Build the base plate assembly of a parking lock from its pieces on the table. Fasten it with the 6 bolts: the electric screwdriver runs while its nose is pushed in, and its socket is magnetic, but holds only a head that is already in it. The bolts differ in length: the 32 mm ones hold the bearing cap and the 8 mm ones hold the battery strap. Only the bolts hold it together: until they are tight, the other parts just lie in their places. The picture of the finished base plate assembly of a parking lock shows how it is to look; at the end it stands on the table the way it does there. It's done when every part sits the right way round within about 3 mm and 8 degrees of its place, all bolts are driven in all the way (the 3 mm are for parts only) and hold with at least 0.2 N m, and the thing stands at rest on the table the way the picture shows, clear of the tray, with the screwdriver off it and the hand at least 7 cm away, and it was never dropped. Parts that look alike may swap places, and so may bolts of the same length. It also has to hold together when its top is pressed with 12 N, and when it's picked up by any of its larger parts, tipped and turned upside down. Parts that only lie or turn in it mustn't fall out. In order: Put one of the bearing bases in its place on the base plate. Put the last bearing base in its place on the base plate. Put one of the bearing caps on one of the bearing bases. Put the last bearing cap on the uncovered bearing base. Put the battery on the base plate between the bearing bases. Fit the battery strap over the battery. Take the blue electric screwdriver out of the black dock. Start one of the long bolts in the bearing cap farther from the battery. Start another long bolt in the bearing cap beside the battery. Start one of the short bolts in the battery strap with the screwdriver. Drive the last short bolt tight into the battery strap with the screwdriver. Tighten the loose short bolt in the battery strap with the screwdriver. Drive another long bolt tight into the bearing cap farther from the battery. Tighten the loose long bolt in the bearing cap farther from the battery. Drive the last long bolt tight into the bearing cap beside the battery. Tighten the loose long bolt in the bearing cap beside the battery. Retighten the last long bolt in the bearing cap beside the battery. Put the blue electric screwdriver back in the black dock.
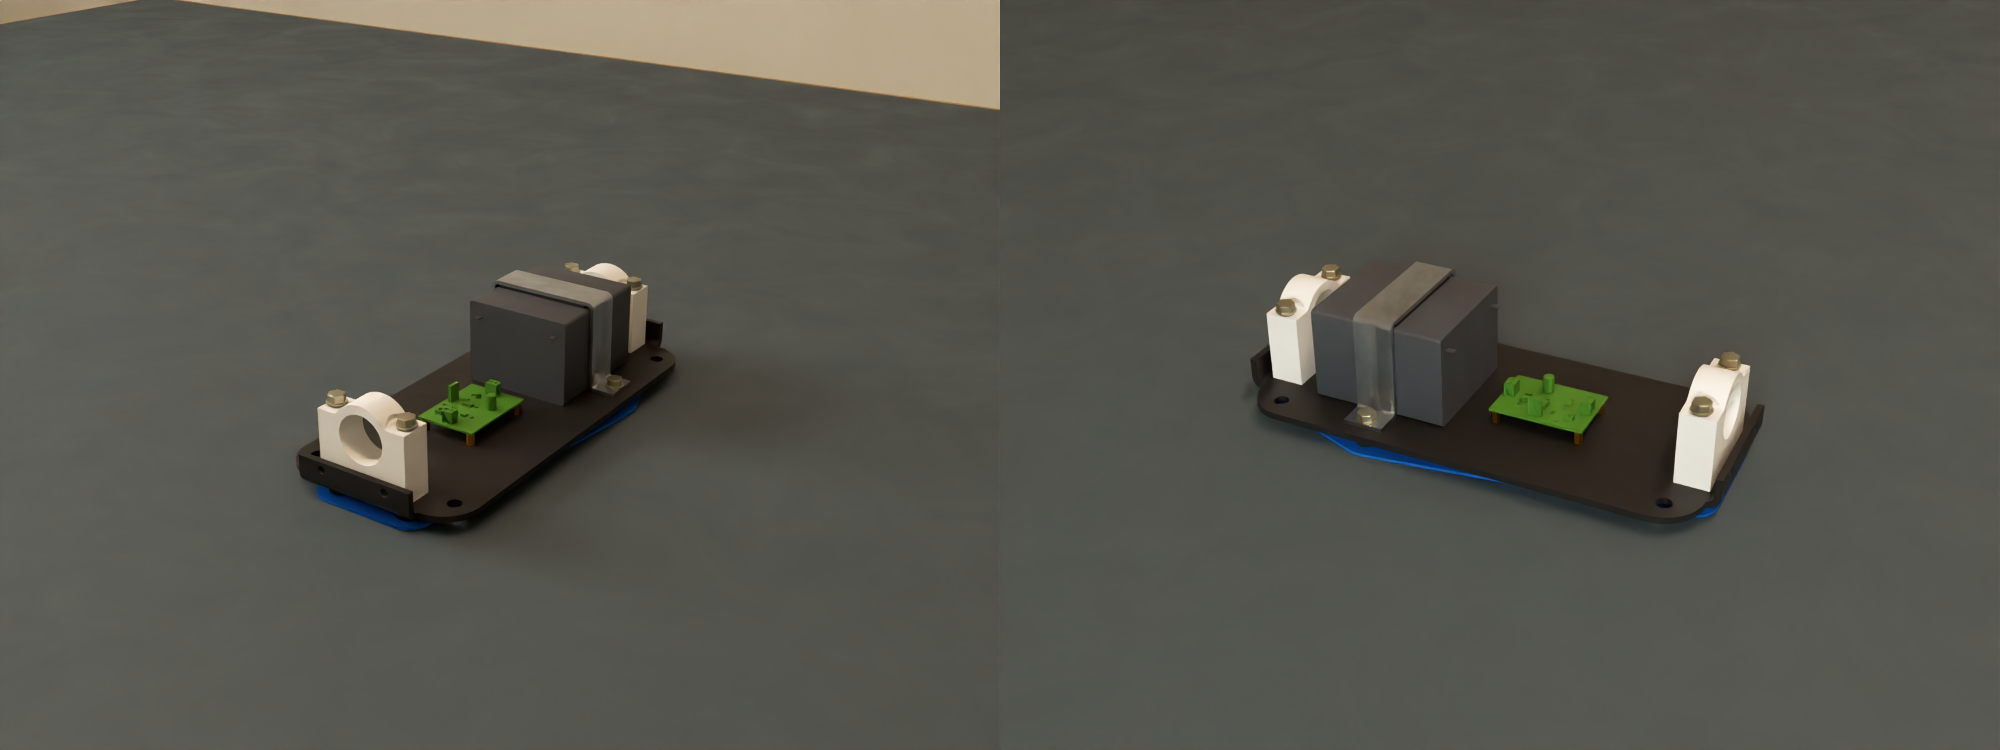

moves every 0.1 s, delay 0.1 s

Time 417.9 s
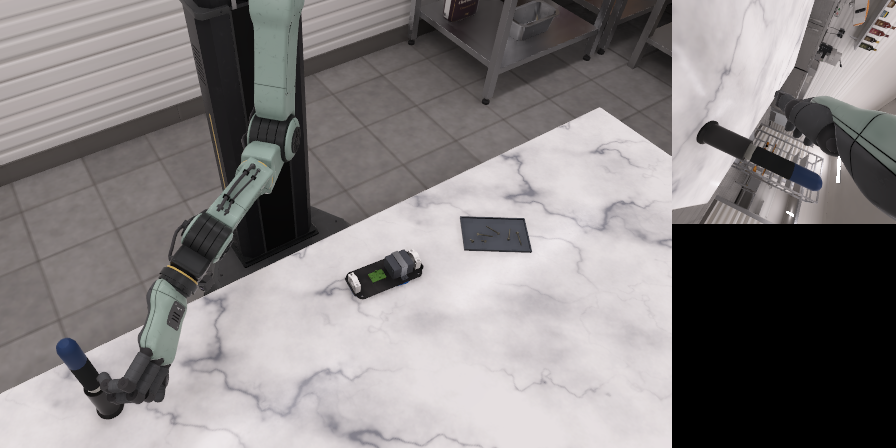C549 R407709358412533466537502407000t579614595i530596626m506601633r483594626e468699487

hold
R501500500
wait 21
R497500499
R489500497501500500500
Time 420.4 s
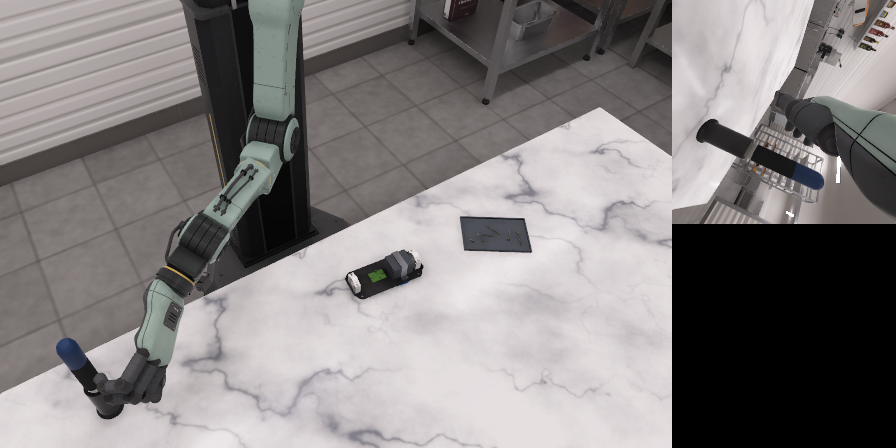C549 R406709358412533466537502407000t579614595i530596626m506601633r483594626e467699487

R481499495
R476499495
R475500497
R476501499
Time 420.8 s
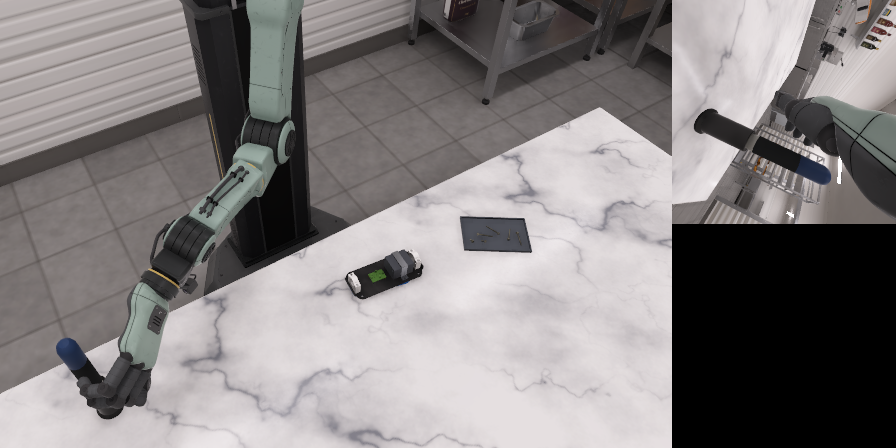C549 R399709356412533466537503407000t579614595i530596626m506601633r483594626e465698483

R479499500
R483499502
R486500504
R490500505
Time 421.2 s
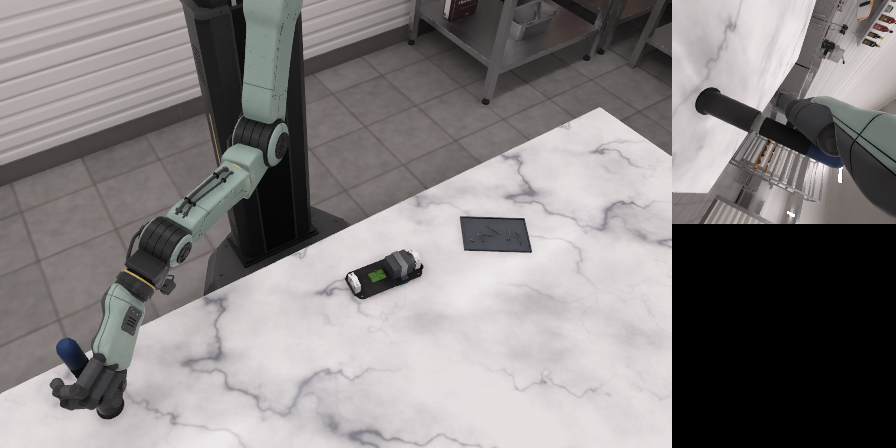C549 R389709357412533466537503407000t579614595i530596626m506601633r483594626e461697481

R492500507
R495500507
R497500505
hold
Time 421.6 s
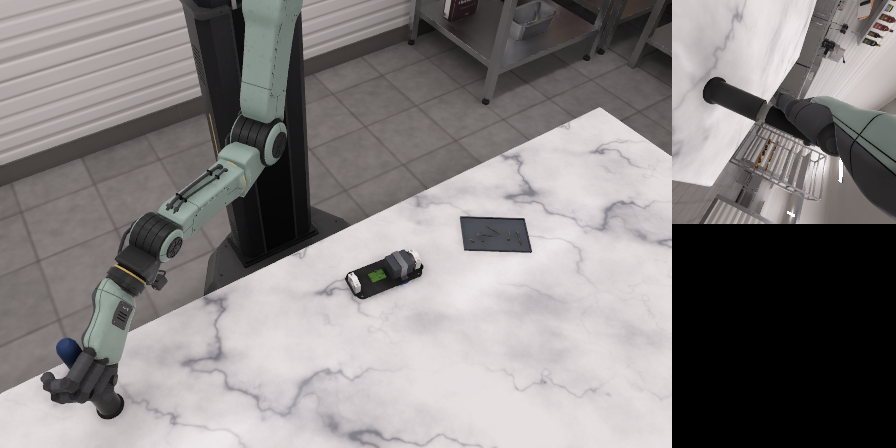C549 R386709359412533466537503407000t579614595i530596626m506601633r483594626e460697483

hold
Ri500495498m500495498r500495498
Ri499485492m500483491r501484491
Ri499485491m500483491r501484491
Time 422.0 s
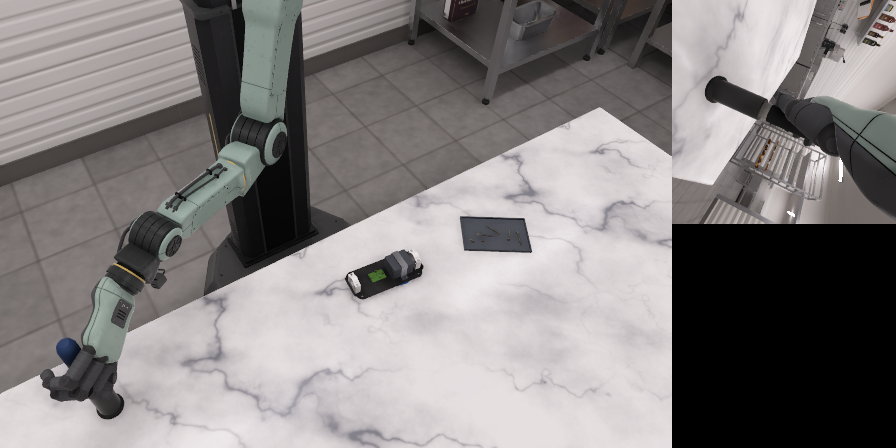C549 R386709360412533466537503407000t579614595i530593624m506598632r483591625e460697483

Ri499486490m500484490r501485490
Ri500504503m500487488r500488488
Rm500488487r500489488
Rm500490487r500491487
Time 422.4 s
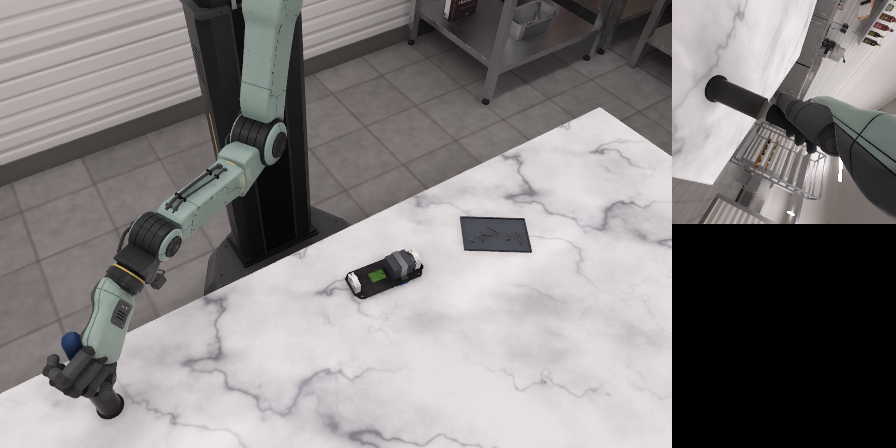C549 R385709360412533466537503407000t579614595i529583619m506576617r484571610e460697483

Rm500492487r500493487
Rm500492486r500493487
Ri500496498m500499499r500499499
Rt498501500i500495497m500499498r500499499
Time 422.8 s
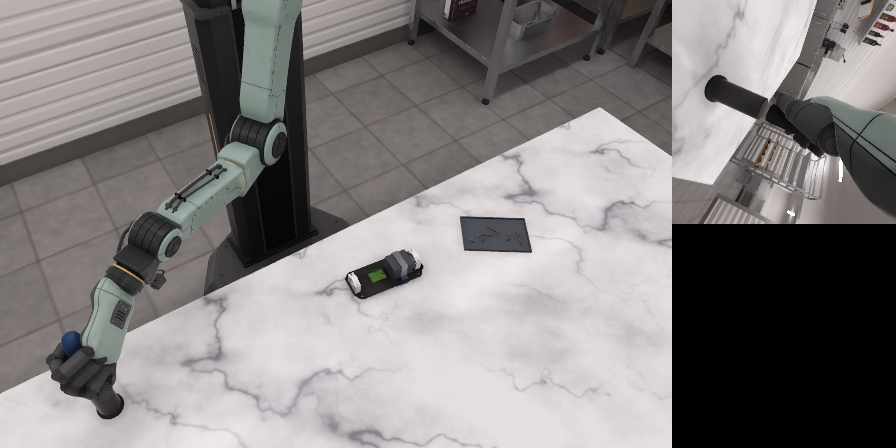C549 R385709359412533466537503407000t579614595i529587622m506566603r484561594e460697483

Rt496502499i500494496m500499497r500499498
Rt494503499i500494496m500498496r500499497
Rt494503499i500494495m500498496r500499497
Rt494503499i500494495m500498496r500499497
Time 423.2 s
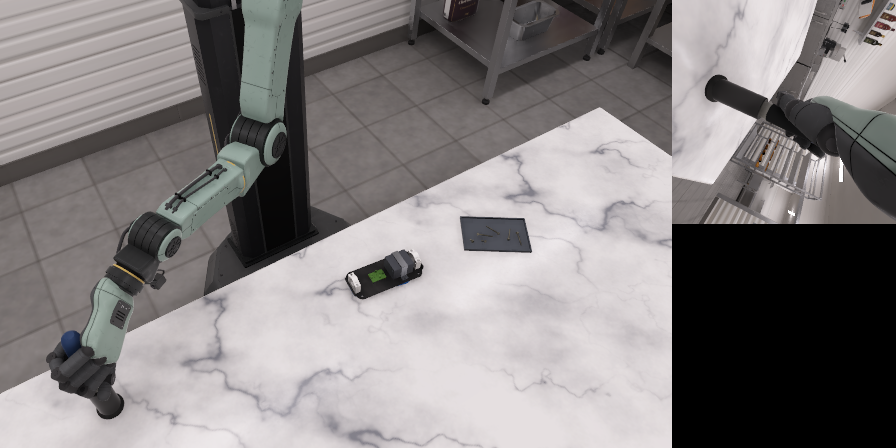C549 R385709359412533467536503407000t574616595i529580617m506566604r484561594e460697483

hold
Rt497501499i500496497m500498496r500499497
Rt498501499i500496497m500498496r500499497
hold
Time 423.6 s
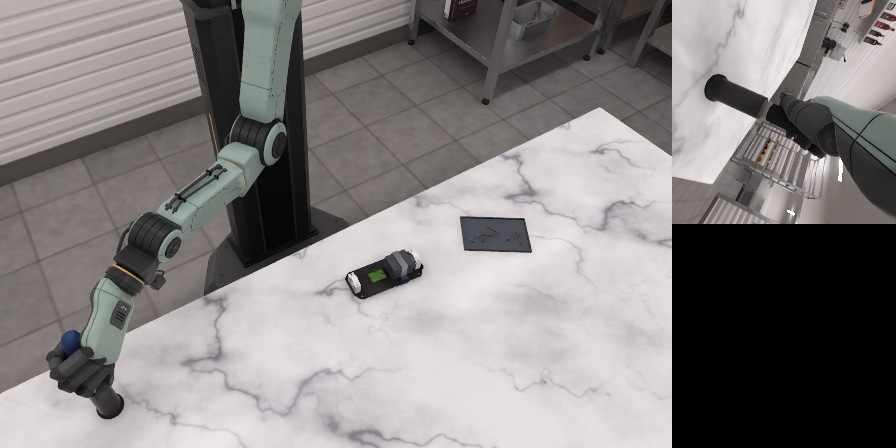C549 R385709359412533467536503407000t569619594i529576614m506564602r484559592e460697483

R502499501t498500500i500496497m500498496r500499497
R502499500
R502499500t499500500m500498496r500499497
R502499500i500496497
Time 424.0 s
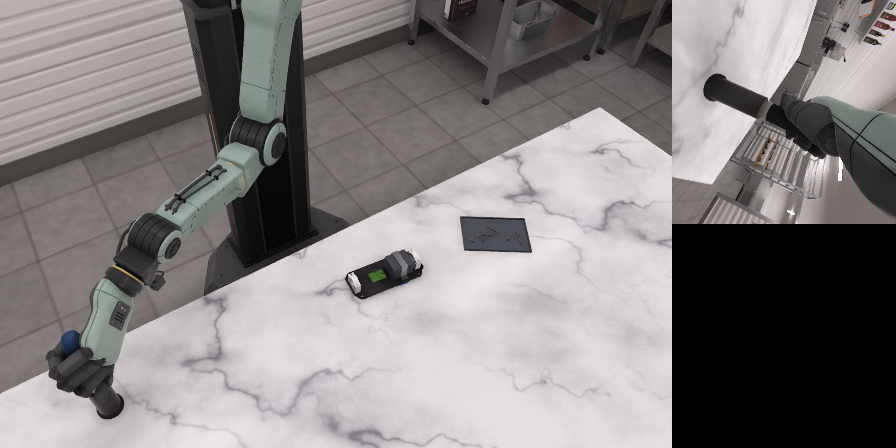C549 R385709359412532467536503407000t567619593i529574613m506562601r484558590e460697482

R502500499m500498496r500499497
R501500499
R501499498i500497497m500498496r500499497
R500499498i500497497
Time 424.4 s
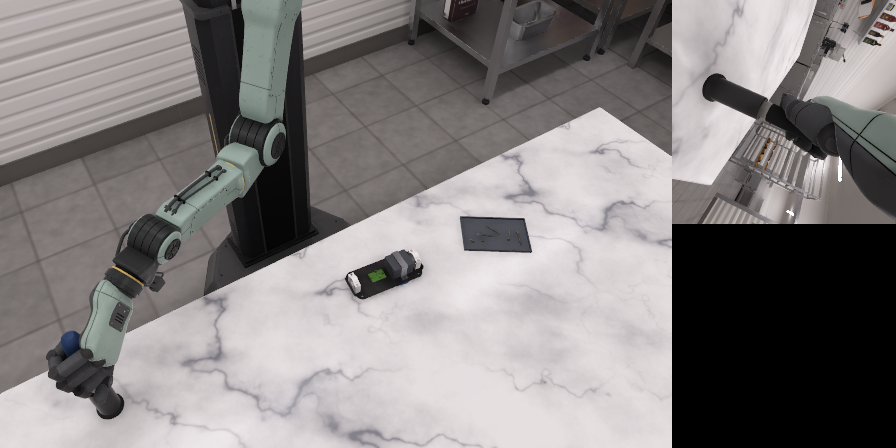C549 R385709358412532466537503407000t567619593i529572612m506560599r484556589e460697482

Ri500497497m500498496r500499497
R501499499i499497497
R501499498i499497497m500499496r500499497
R501499498i500497497m500499496
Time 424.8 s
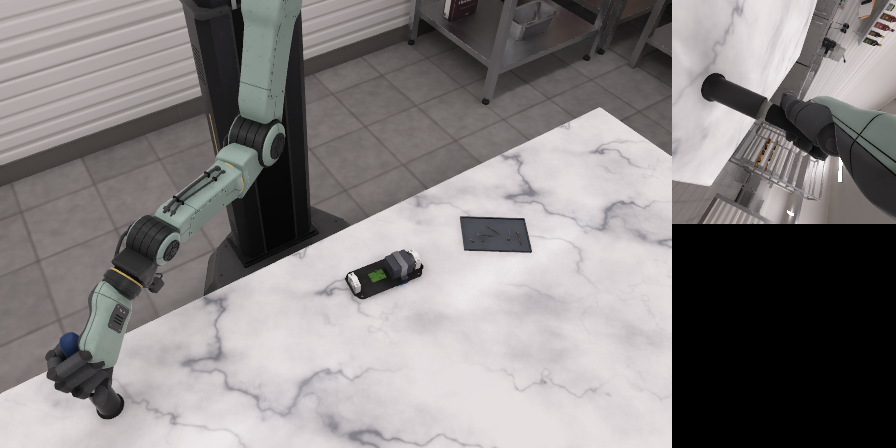C549 R385709358412532466537503407000t567619593i529569611m507558598r484554588e459697481

R500499498i500497497m500499496r500500497
R500499498i500497497m500499496r500500497
R501499498t501500500i500497497m500499496
R501498498t505498501i500497497m500499496r500500497
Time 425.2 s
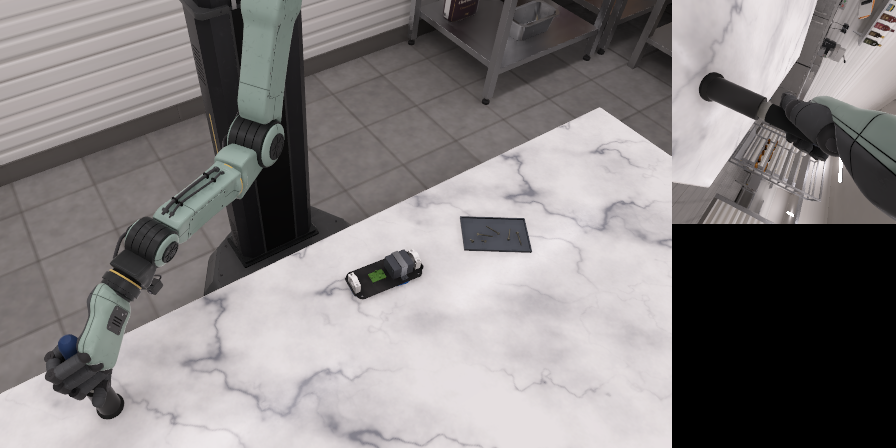C549 R384709357412532466537503407000t567619593i529566609m507556596r484553587e459696480

R500498498t508497502i500497496m500499496r500500497
R500499498t510496502m500499496
Ri500497496m500499496r500500497
R500500499m500499496
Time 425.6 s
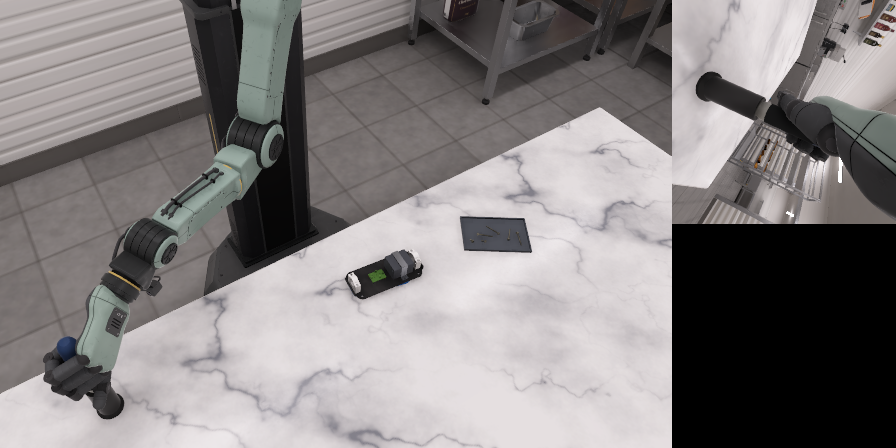C549 R384709356412532466537503407000t576616595i529563607m507554595r485553586e459696480

Rt502498501i500497496m500499496r500500497
Rm500499495r500500497
Ri500497496
Rm500499495r500500496
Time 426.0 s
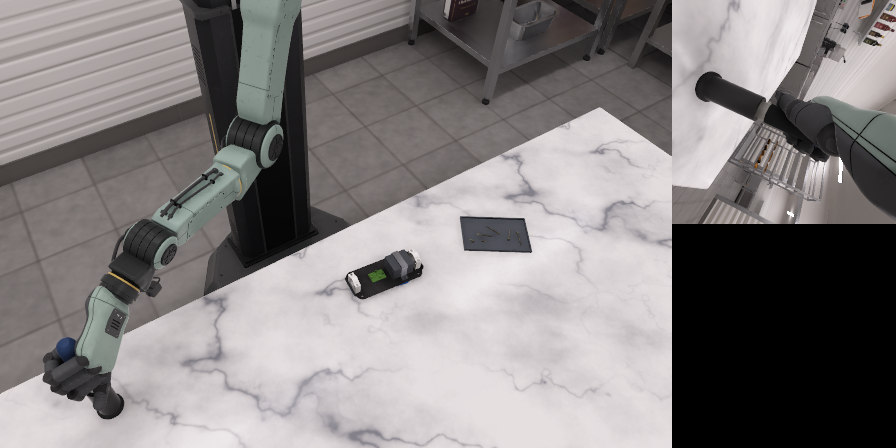C549 R384709356412532466537503407000t577615595i529561606m507553594r485552585e459696479

hold
Ri500497496m500499495
Rr500500496
R501498500
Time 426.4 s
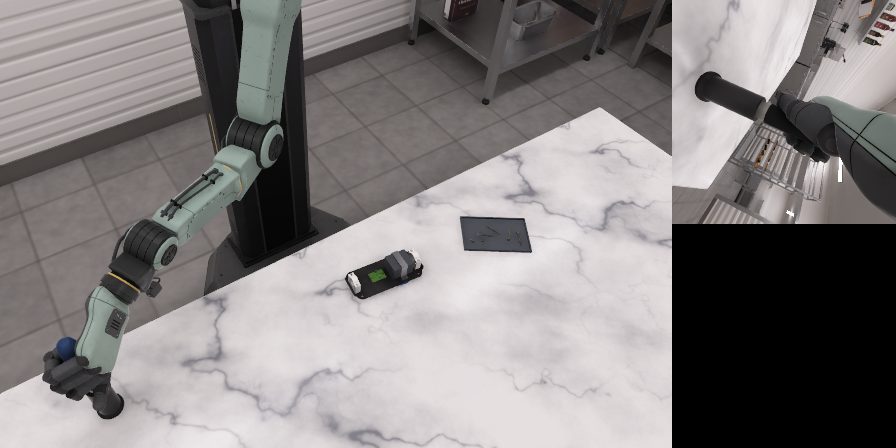C549 R384709355412532466537503407000t577616595i529559605m507551592r485550584e459696479

R500496499i500498496m500499495
R500492499i500498496r499500496
R500488499i500498496
R499483499i500498496m500500495
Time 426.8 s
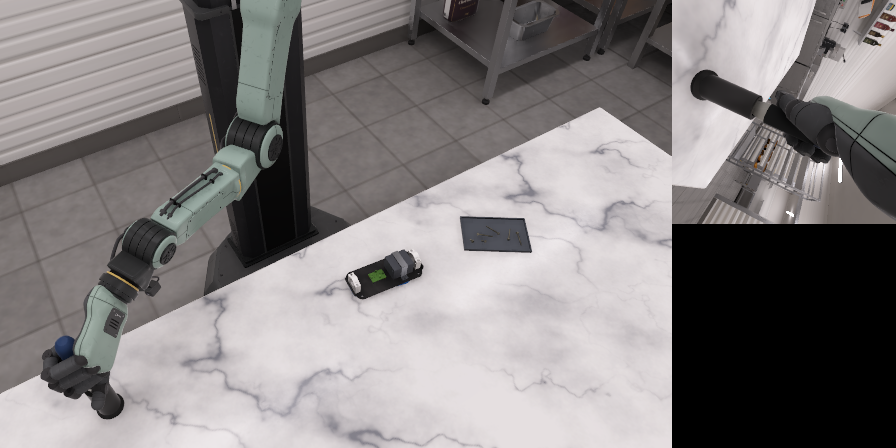C549 R384707355412532466537503407000t577615595i528557604m507550591r485549583e458696479

R499479500i500498496m500500495r500500496
R500475500i500498496
R501473500i500498496m500500495
R501471499i500498496r500501496
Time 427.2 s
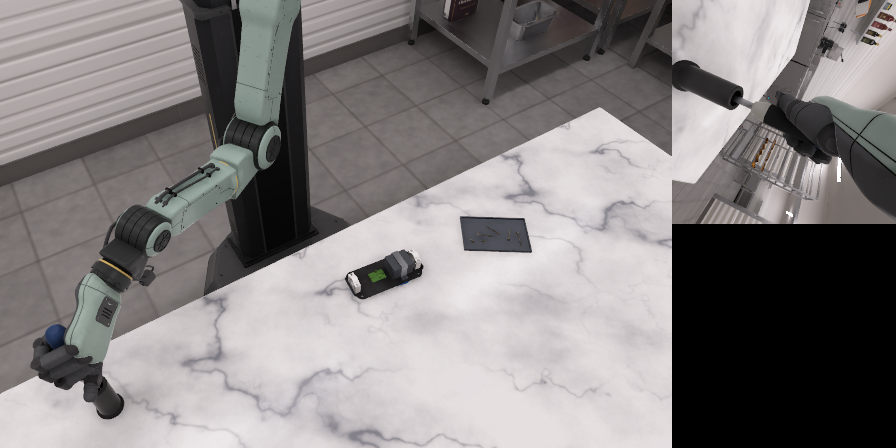C549 R384698355412532466537503407000t577615595i528556603m507549590r485548582e458695477

R501472500i500498496m500500495
R501474500i500498496
R501477500i500498496m500500495r499501496
R500483500i500498496
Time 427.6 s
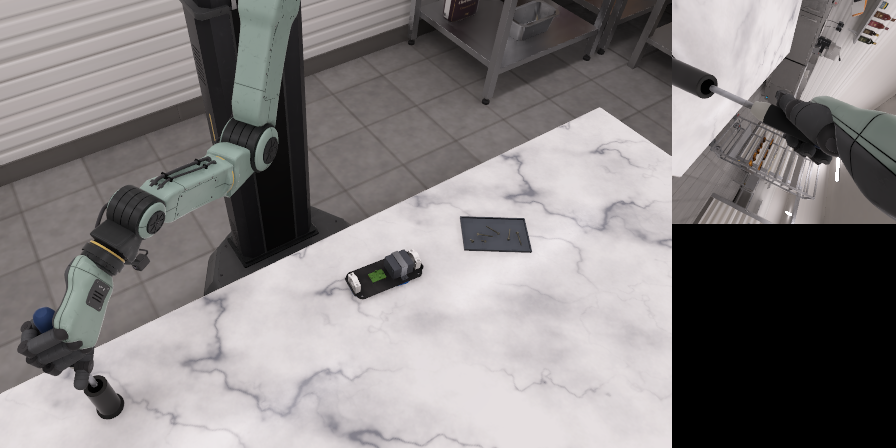C549 R384687355412532466537503407000t577615595i528555602m507548589r485547581e456694474

R500491500m499500495
Ri500498496r500501496
Rm500500495
Ri500498496m500500495r500501496
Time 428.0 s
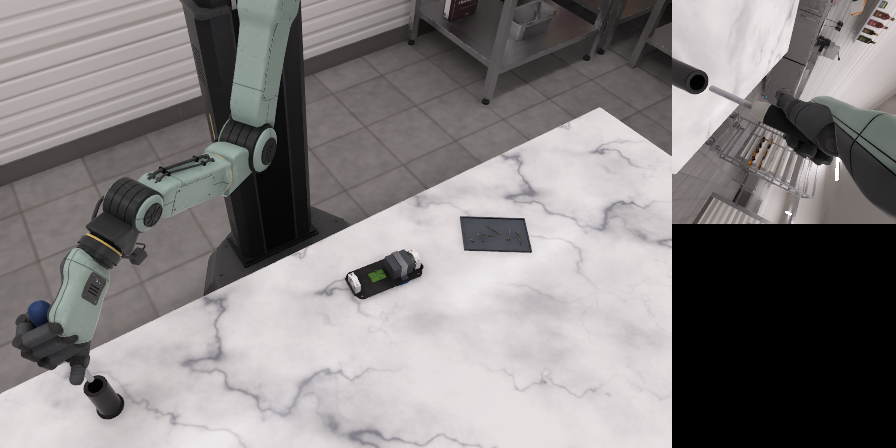C549 R384683355412532466537503407000t577615595i528553602m507547588r485546580e456693473

Ri500498496m500500495
Ri500498495m500500495r499501496
Rm500500495r499501496
Ri500498495m500500495
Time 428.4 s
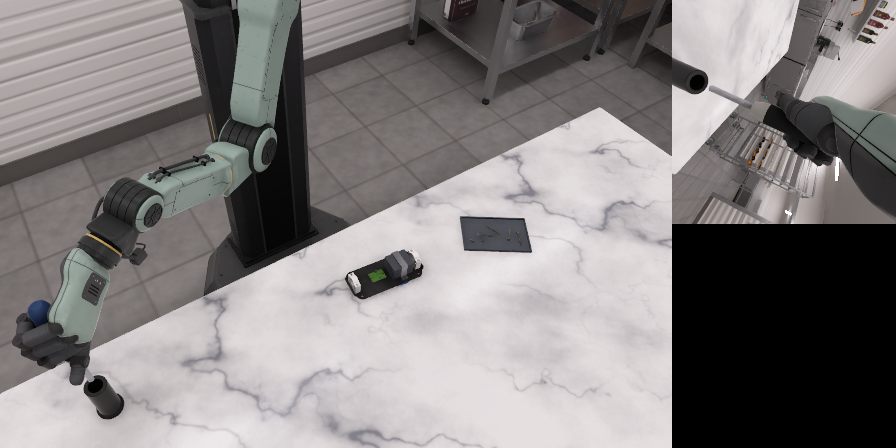C549 R384684355412532466537503407000t577615595i528552600m507545586r485545579e456693473

Rm500501495r500501496
Rm500501495r500501496
Ri500498495m500501495r500502495
Rm499501495r499502495
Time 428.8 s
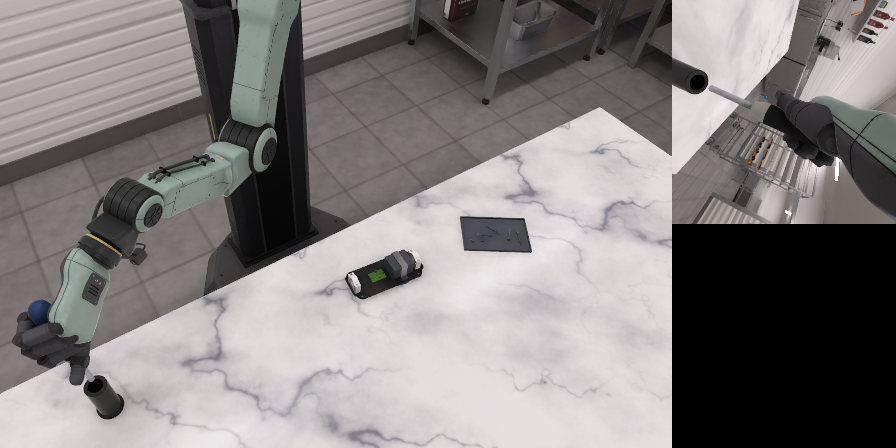C549 R384684355412532466537503407000t577615595i528550599m507545585r485544578e456693473

Rm499501495
Ri500498495m499501495r499502495
Rm500501495
Rm500501495
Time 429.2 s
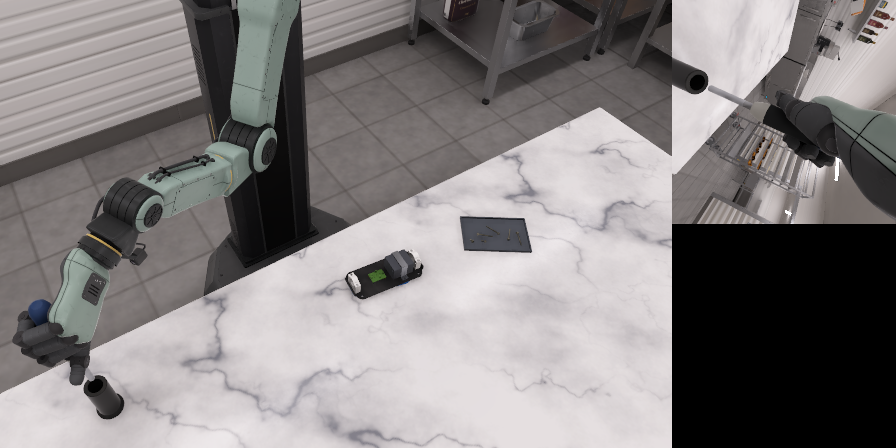C549 R384684355412532466537503407000t577615595i528549598m507544584r485543576e456693473

Ri500499495m500501495r499502495
Ri500499495m500501495
Rm500501495
Ri500499495m499501495
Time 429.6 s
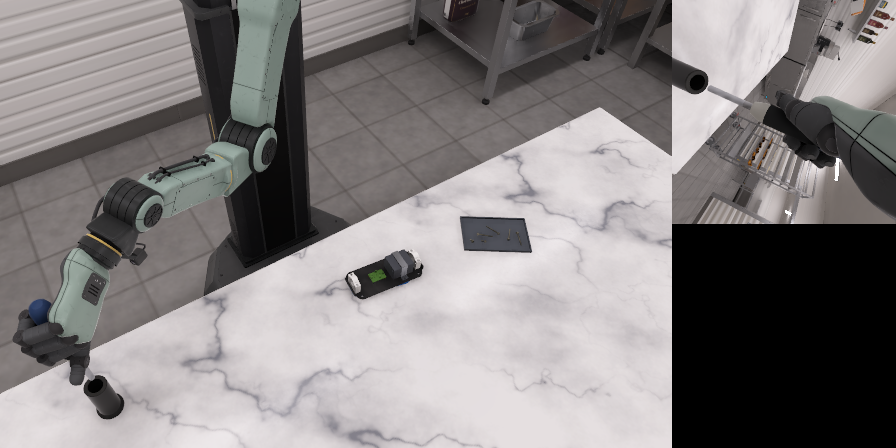C549 R384684355412532466537503407000t577615595i528548597m507543582r485542575e456693473

Ri500499495m499501494r500502496
hold
Ri500499495r499502496
Ri500499495m500501495r499502496
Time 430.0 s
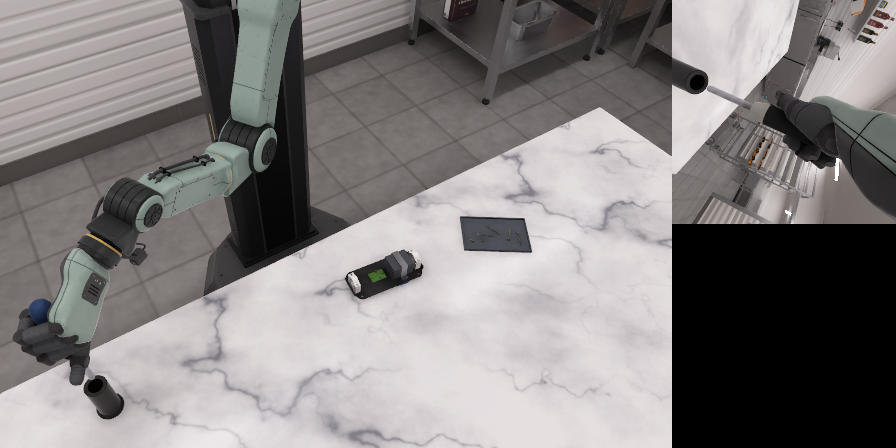C549 R384684355412532466537503407000t577615595i528547596m507542581r486542574e456693473

Rm500501495
Ri500499495m500501495r499502496
Ri500499495m500501495r499502496
Rm500501495r499502496
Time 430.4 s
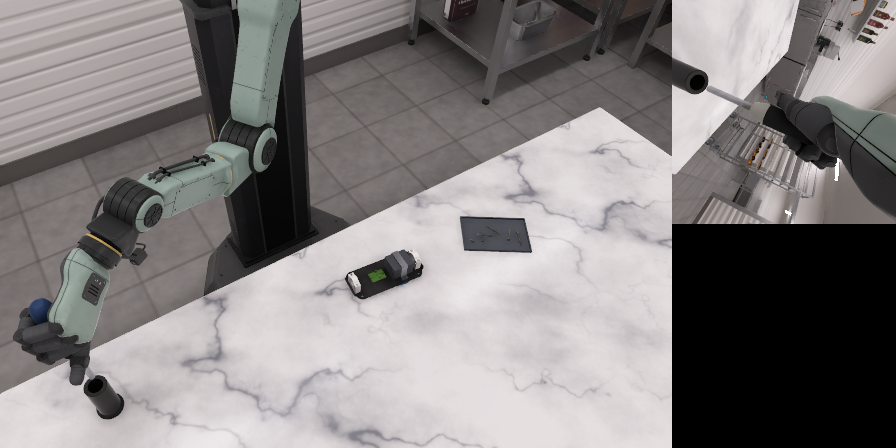C549 R384684355412532466537503407000t577615595i528546595m507541579r485541573e456693473

Ri500499495m500501495r499502496
Rm499501495r499502496
Ri500499495m499501495r499502496
Rm499502495r499502495
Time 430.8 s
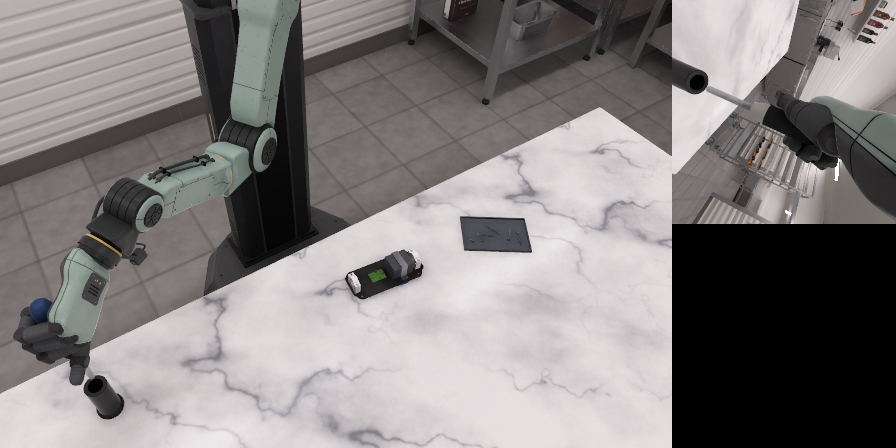C549 R384684355412532466537503407000t577615595i528545594m507540578r485540572e456693473

Ri500499495m500502495
Ri500499495m500502495
Ri500499495m500502495r499503495
Ri500499495m500502495
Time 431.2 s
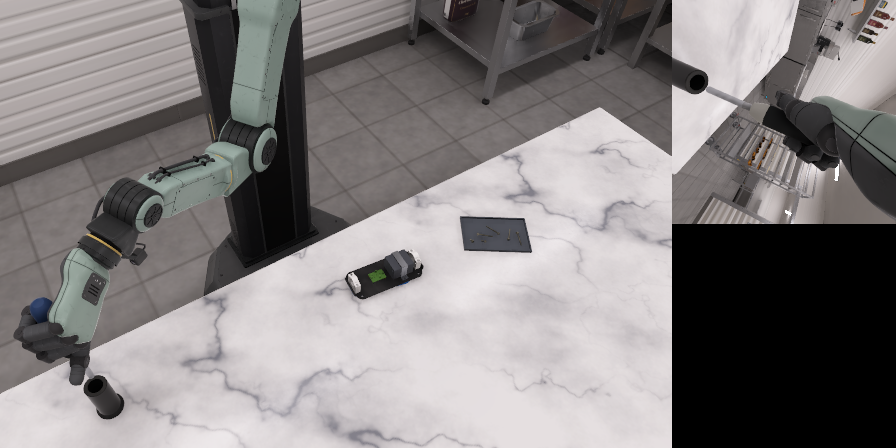C549 R384684355412532466537503407000t577615595i528543593m507539576r485540570e456693473

Ri500499495
Ri500499495m499502495r499503496
Ri500499495m499502495r499503496
Ri500499495m499502495
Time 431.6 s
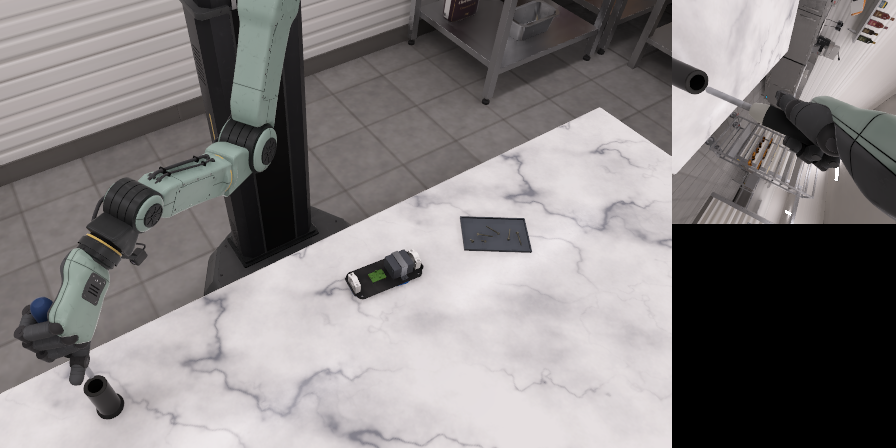C549 R384684355412532466537503407000t577615595i528542592m507539575r486539569e456693473

Ri500499494m500502495r499503496
Rm500502495r499503496
hold
Rm499502495r499503496
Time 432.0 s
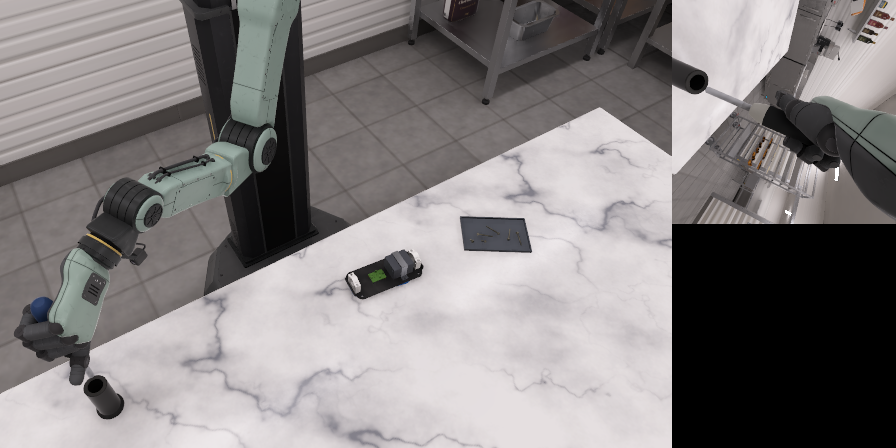C549 R384684355412532466537503407000t577615595i528541591m507538574r486539568e456693473

hold
Ri500500494m499502495r499503496
Rr499503496
hold
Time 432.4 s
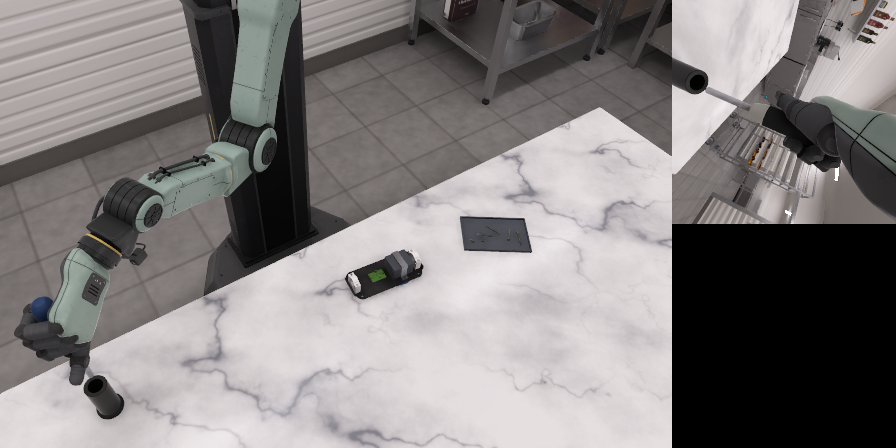C549 R384684355412532466537503407000t577615595i528541590m507538574r486539568e456693473

Ri500500495r498503496
hold
hold
Rr499503496
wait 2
Rr499503496
Ri500500495
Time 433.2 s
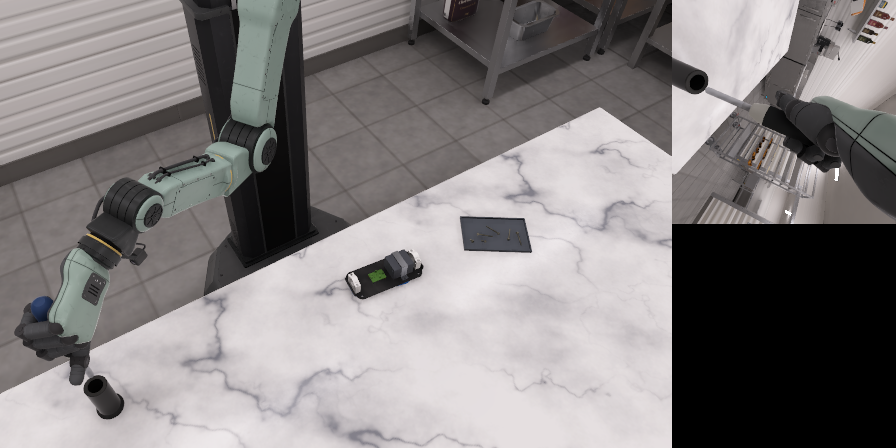C549 R384684355412532466537503407000t577615595i528541590m507538573r486538567e456693473

hold
hold
Rr498503496
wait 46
R502498501
R509495504
R519493509
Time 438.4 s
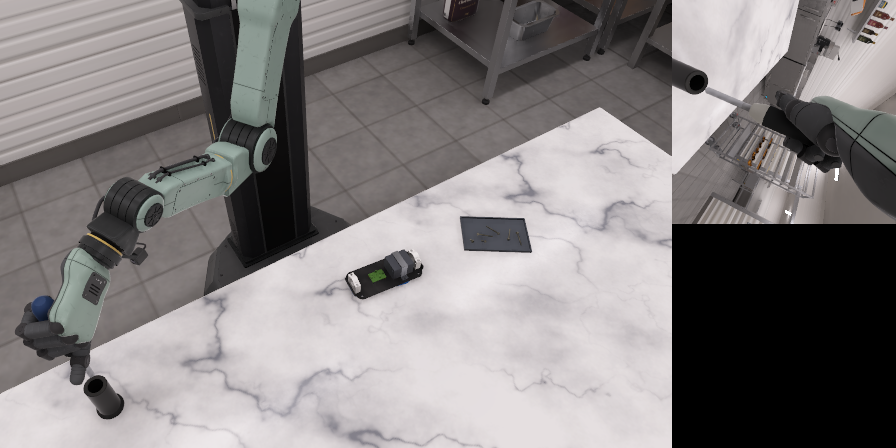C549 R385683355412532466537503407000t577615595i528541590m507538573r486538566e456693473

R532494515500498499500
R541497519501497499500i500500495
R545499521501497499500
R544501522500497499500
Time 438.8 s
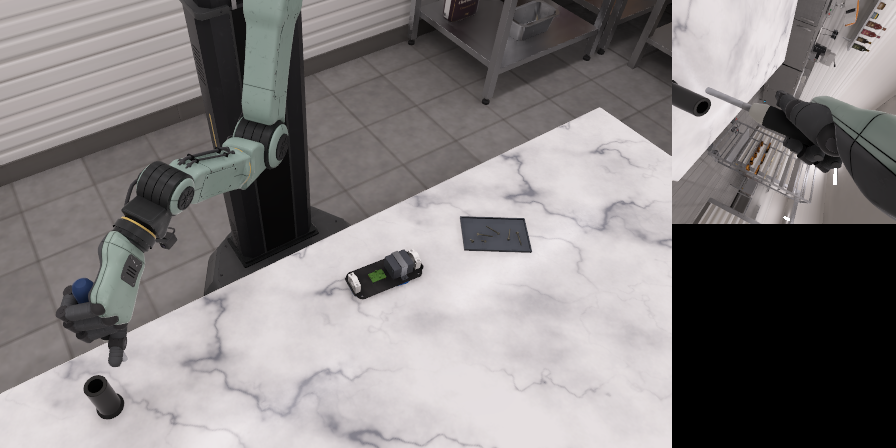C549 R400681361413533463540503409000t577615595i528541590m507538573r486538566e462696479

R544504522500497500500r499503496
R546505521500497500500
R547504520500496499500
R546502519501496499500i500500495
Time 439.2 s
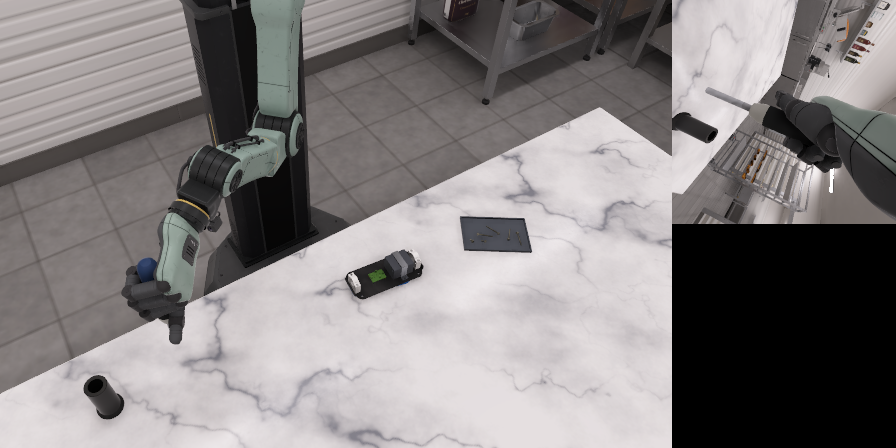C549 R420683370415532458545503411000t577615595i528541590m507538573r486538566e470701492

R545502519501496500500
R546503519500495500500r499503496
R546503519500495499500
R546503520500495499500
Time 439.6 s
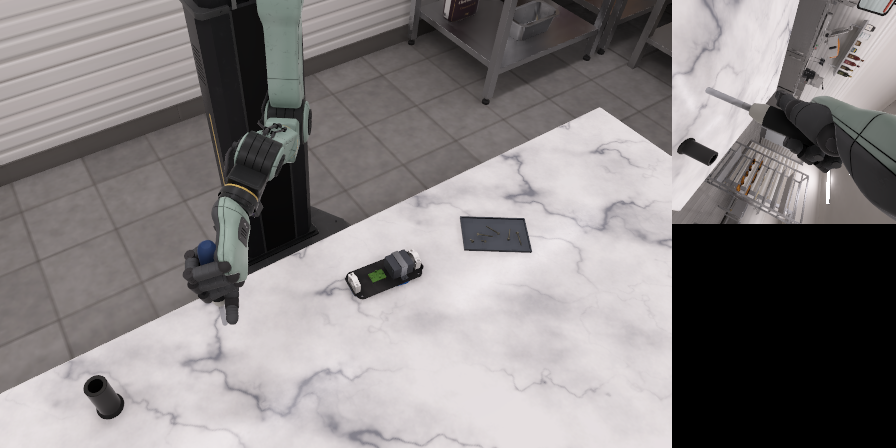C549 R440684378418532452552503414000t577615595i528540589m507538573r486538566e474703504

R547503520501495499500
R547504520501495499500i500500495
R545503520500495499500
R544503520500494499500
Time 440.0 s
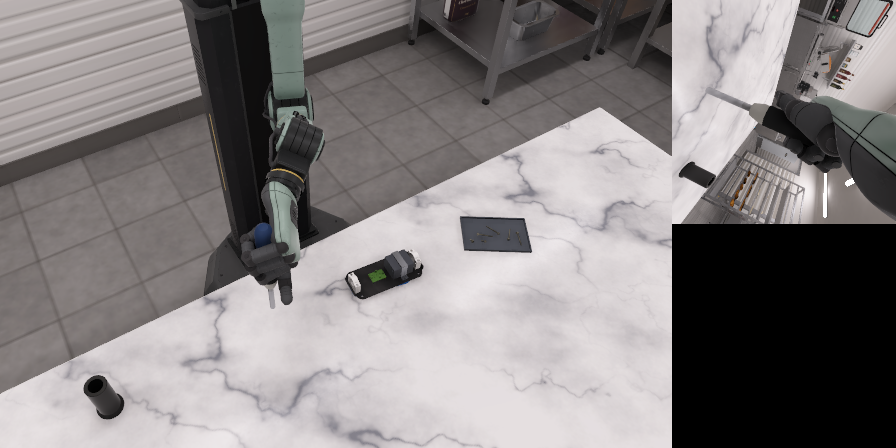C549 R461686386422533446558503418000t577615595i528540589m507538573r486538566e475703514

R545504521501494499500r499503496
R546505521501494499500
R546504521500494500500
R547504521500494500500i500500495
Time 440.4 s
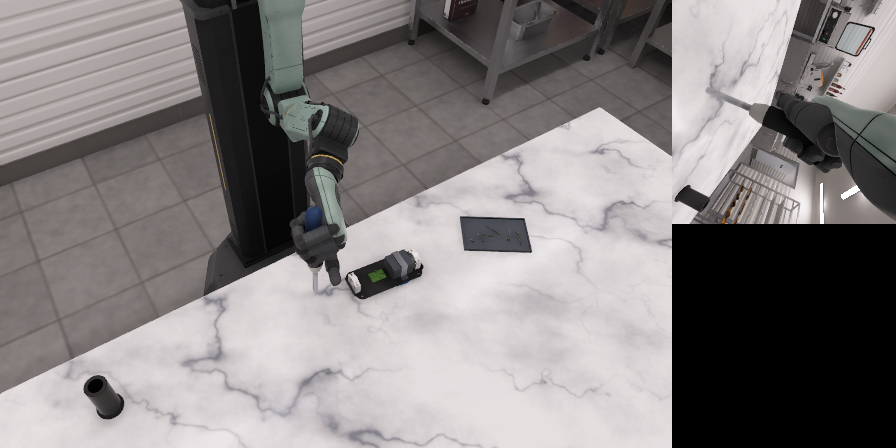C549 R481688395428533439565503424000t577615595i528540589m507538573r486538566e472703521

R547503520501494499500
R548503519501495499500
R547503518501495499500r499503496
R546504518501494499500
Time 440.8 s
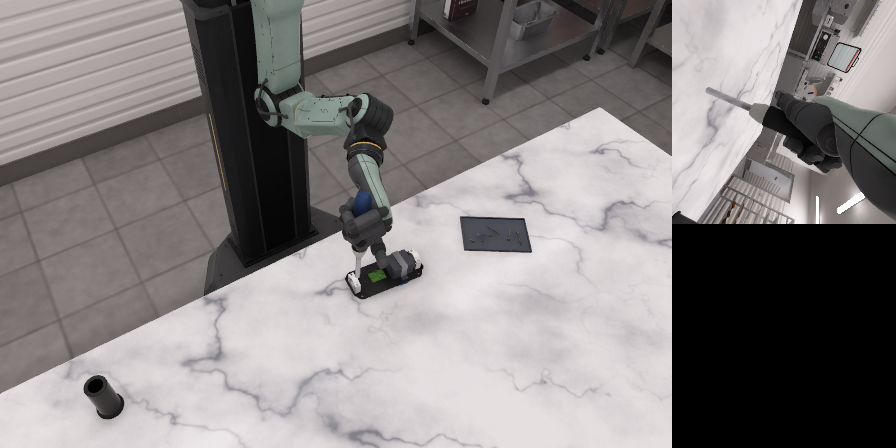C549 R502689403433532433571502430000t578615595i528540589m507538572r486538566e469703522

R546504519501494499500i500500495
R546503519501495499500
R546504519501495499500
R546506518501494500500r499503496
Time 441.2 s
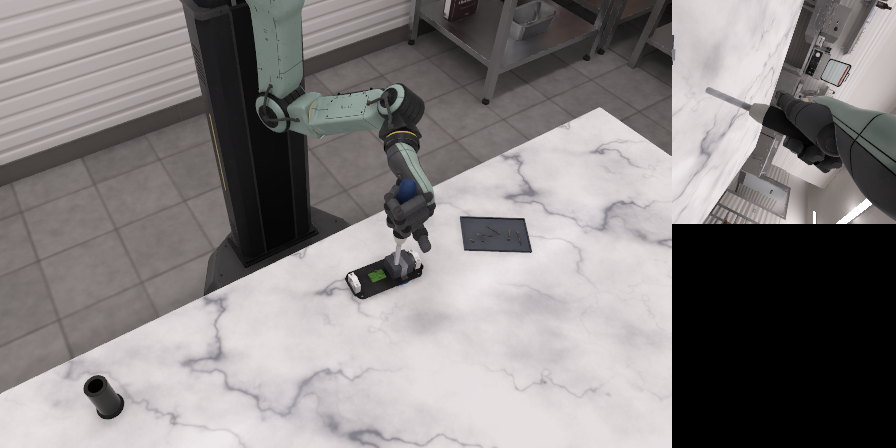C549 R522691411439533428577502436000t578615595i528540589m507538572r486538566e471703517

R546504519501495500500
R545502520501495499500i500500495
R545502520501495499500
R545503520501495499500
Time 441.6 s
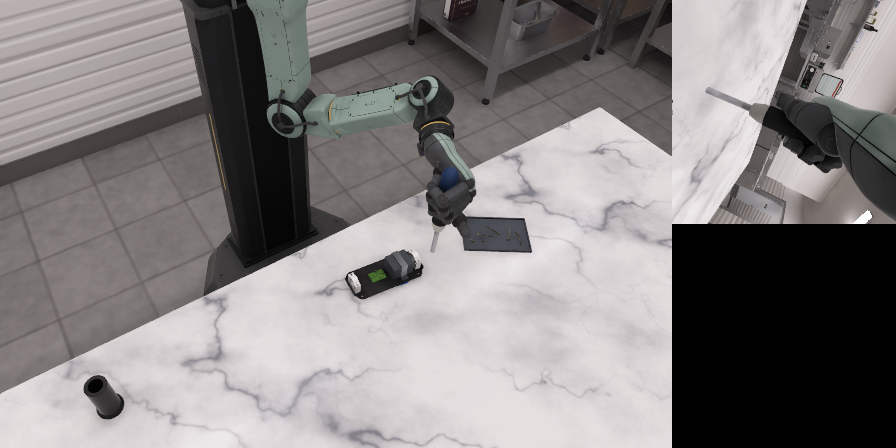C549 R542692419444532423581503442000t578615595i528540589m507538572r486538565e477703513

R545502520501496499500
R545503520501496500500
R545504520501496500500r499503496
R544505521501496499500i500500495
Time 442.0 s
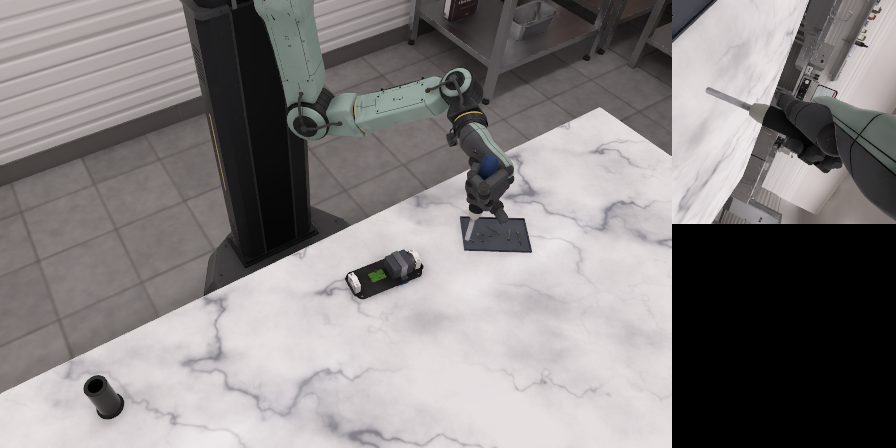C549 R563694428449532420585503447000t578615595i528540589m507538572r486538565e488702510

R544507520501496499500
R544511519501497499500
R539516517501497499500
R531520514
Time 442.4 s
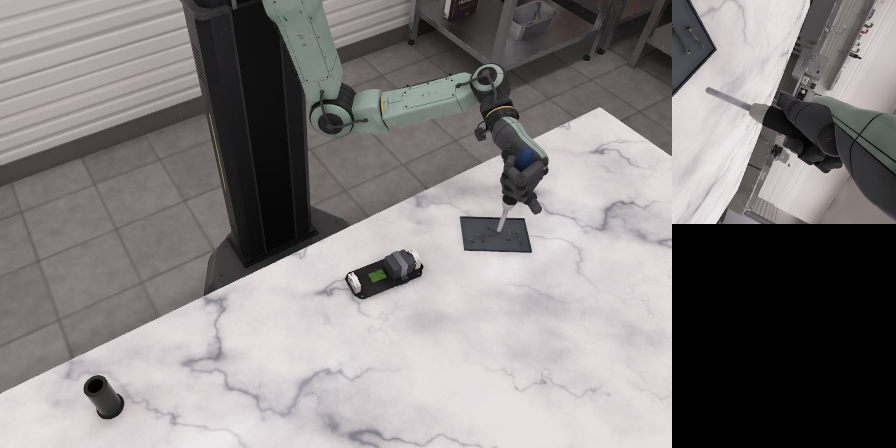C549 R582698436453532418587502451000t578615595i528540588m507538572r486538565e500700510

R517520508i500500495
R504517502
R499509500
hold
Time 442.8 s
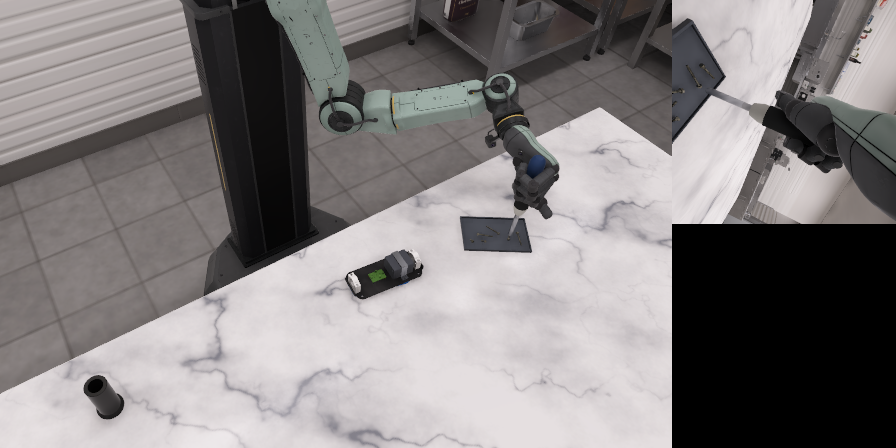C549 R589706439454532417588503452000t578615595i528540588m507538572r486538565e505699510

hold
hold
hold
hold
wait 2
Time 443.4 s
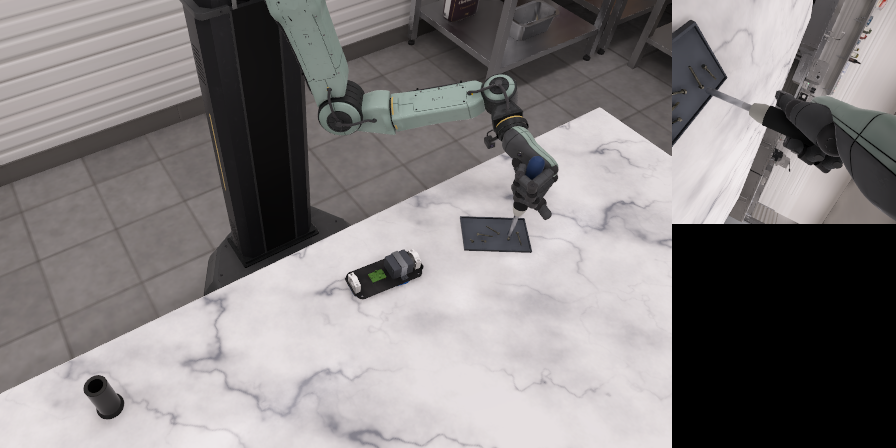C549 R589706439454533417588503452000t578615595i528540588m507538572r486538565e504699510

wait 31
R500500500
R500502499
R500503499501500499500
R499503499
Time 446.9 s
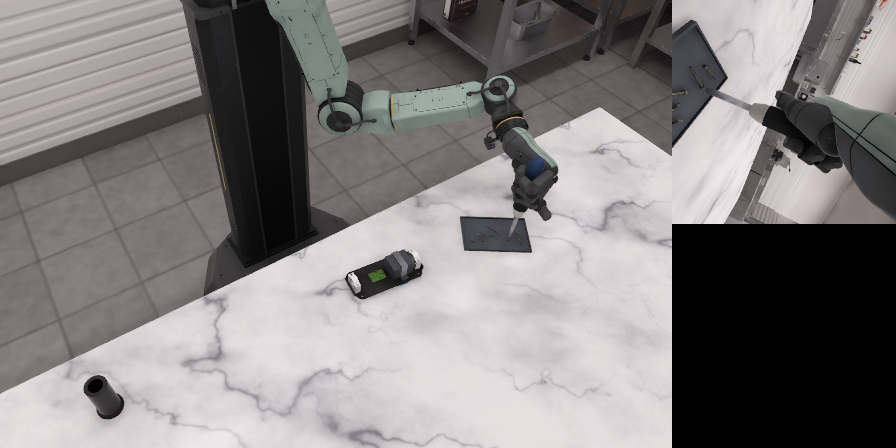C549 R589707439454533417588502452000t578615595i528540588m507538572r486538565e504699510

R499503500501500499500
R500503500
R500502500
R500502500
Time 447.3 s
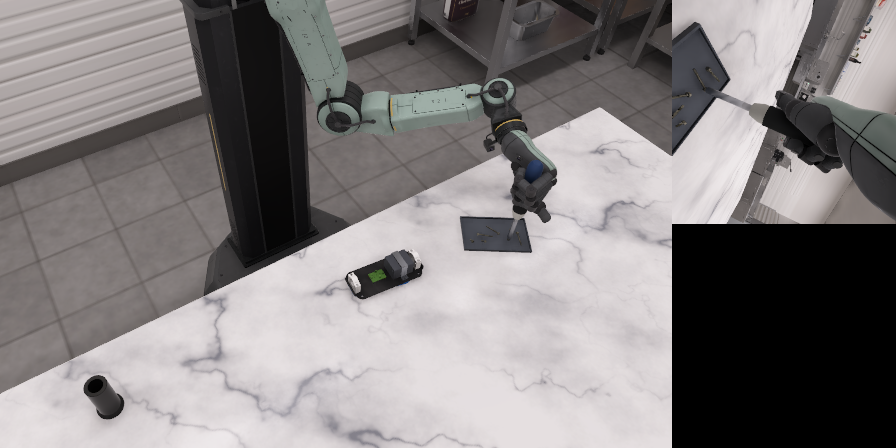C549 R589709439454534418588502452000t578615595i528540588m507538572r486538565e504699510

R500502501
R501501503501497499500
R502500505501493499500
R503500507500490500500r499503496
